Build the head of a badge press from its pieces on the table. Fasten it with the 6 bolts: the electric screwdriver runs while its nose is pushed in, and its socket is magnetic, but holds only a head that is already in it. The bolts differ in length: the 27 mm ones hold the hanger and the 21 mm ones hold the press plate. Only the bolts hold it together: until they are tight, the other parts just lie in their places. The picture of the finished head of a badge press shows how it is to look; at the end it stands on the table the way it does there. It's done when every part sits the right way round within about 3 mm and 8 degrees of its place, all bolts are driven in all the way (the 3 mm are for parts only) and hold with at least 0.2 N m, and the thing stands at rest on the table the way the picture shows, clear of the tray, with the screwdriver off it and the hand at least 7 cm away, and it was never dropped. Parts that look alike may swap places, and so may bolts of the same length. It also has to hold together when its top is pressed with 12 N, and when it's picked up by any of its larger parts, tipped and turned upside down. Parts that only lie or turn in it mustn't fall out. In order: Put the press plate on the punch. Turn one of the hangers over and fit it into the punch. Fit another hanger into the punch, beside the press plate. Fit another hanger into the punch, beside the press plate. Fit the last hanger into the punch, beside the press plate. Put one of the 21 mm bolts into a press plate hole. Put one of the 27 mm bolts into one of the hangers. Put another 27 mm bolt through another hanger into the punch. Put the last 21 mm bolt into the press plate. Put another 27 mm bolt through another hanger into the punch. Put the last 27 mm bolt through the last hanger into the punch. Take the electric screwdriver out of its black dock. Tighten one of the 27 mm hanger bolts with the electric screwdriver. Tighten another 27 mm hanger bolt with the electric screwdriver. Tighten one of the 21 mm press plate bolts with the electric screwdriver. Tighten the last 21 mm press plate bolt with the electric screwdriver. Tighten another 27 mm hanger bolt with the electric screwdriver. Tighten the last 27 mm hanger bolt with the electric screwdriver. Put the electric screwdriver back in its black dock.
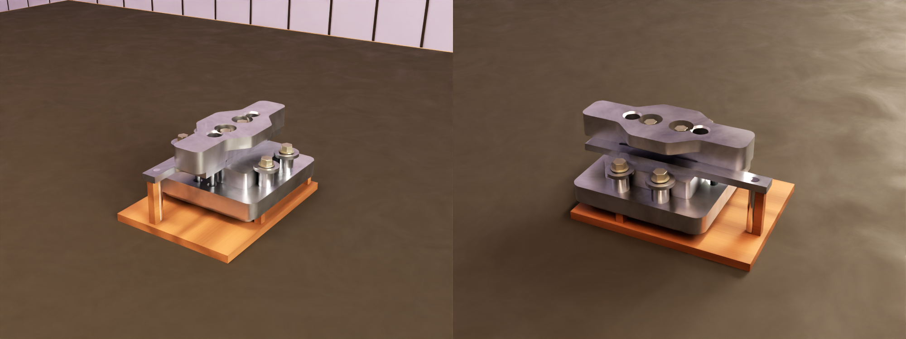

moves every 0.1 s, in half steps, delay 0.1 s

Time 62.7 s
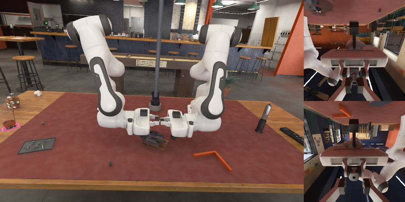C524 R516604420600499502498499600030e423506471 L517605420400500498502500400011e591503480

hold
hold
hold
R500500500500500500482
hold
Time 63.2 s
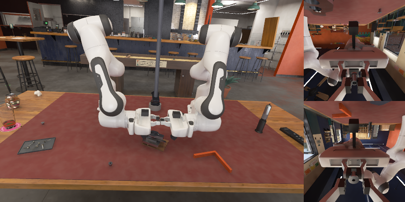C524 R517604420600499501499499600030e423506471 L517605420400500498502500400011e591503480

hold
hold
hold
L500500498
hold
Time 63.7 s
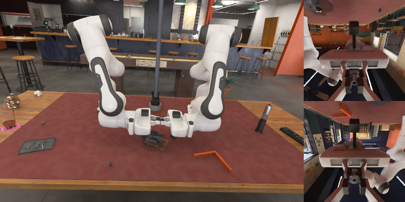C524 R517604420600499501499499600018e423506471 L517605420400500498502500400011e591503480

R500500500500498500490
hold
hold
hold
R500500502500500500500
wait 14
L500500498500500500514
L500500498500500500511
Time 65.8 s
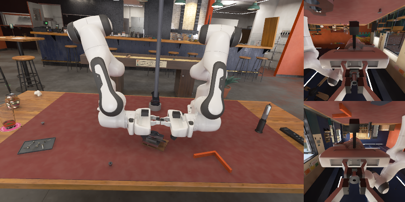C524 R517604420600499501499499600018e423506471 L517605420400500498502500400011e591503480

hold
hold
L508502503
L526502504
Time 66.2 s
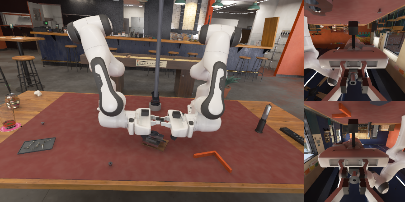C524 R517604420600499502498499600018e423506471 L517605420400500498502500400025e592503480

R494498497 L544500502
R480500496 L556498503
R470506501500496504500 L564496506495500492500
R473514516499490514500 L580494509486502473500
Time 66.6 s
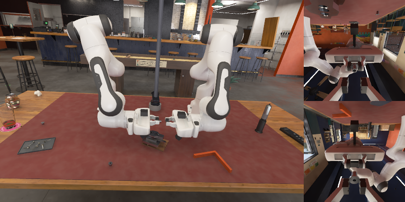C524 R514604419600499502498499600018e422506471 L527605420400501498502500400022e596501482

R481522529498482526500 L583492511480504456540
R489526533497474536500 L581494511476506448540
R495528532492468541500 L575494513477508444540
R501524530490468545500 L569494512477512444540
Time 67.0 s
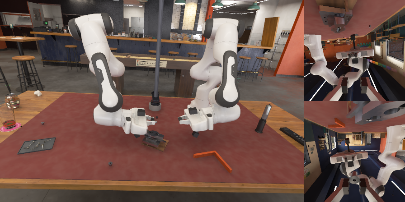C524 R511609426597519517483499599018e426502476 L545604423405531498497485401031e600492498

R501522530486468545500 L565494512477514444540
R502520528484468545500 L563496513479516442527
R502520526480468544500 L561494513479518442500
R504520524478466544500 L561496513481520442500
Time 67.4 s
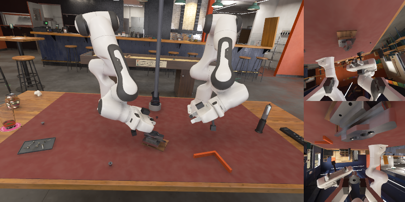C524 R511614431582546533463499593018e431499480 L558603425422562499481475405080e603488510

R504520524476466542500 L563496514483522442500
R504520524472466540500 L565492516487524443500
R504520524471466538500 L567490518489524443500
R504520524469466537500 L571490516491526443500
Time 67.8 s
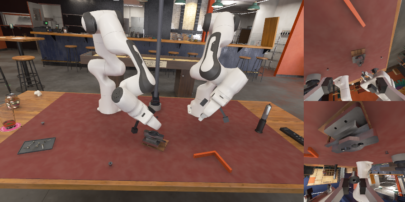C524 R511618437555573540441500581018e437496486 L571602429453588500456476413080e605486522

R502522522465466535500 L575490519493526443500
R504522520461466533500 L583488519495524447500
R504524522459466531500 L579488519497520460500
R506524525457466528500 L563490516500510478500
